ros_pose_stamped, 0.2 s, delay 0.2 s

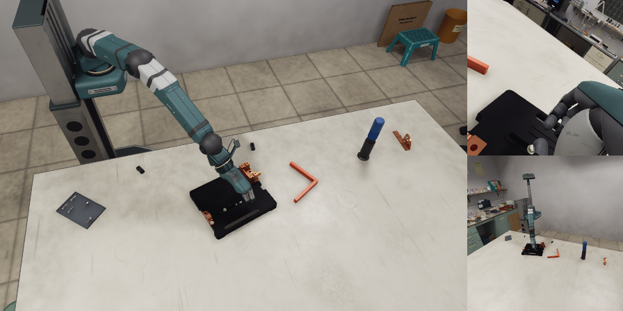R 507 -661 48, 24 -3 -97, 31 -95 10, 7, tips 18 31 106, 18 63 108, 6 44 74. Base. Camera 290 -1282 1047, 17 62 -76, 97 -26 0
pose: {position: {x: 0.5074, y: -0.6612, z: 0.0475}, orientation: {x: 0.980, y: 0.162, z: 0.115, w: 0.033}}
gripper: {position: 0.0070}
thumb: {thumb_x: 0.0178, thumb_y: 0.0314, thumb_z: 0.1065}
index: {index_x: 0.0176, index_y: 0.0631, index_z: 0.1082}
middle: {middle_x: 0.0064, middle_y: 0.0436, middle_z: 0.0742}
base: {forward: 0.0000, left: 0.0000, turn_left: 0.000}

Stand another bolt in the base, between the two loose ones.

pose: {position: {x: 0.5059, y: -0.6614, z: 0.0501}, orientation: {x: 0.980, y: 0.162, z: 0.115, w: 0.032}}
gripper: {position: 0.0071}
thumb: {thumb_x: 0.0179, thumb_y: 0.0315, thumb_z: 0.1065}
index: {index_x: 0.0176, index_y: 0.0630, index_z: 0.1081}
middle: {middle_x: 0.0064, middle_y: 0.0438, middle_z: 0.0745}
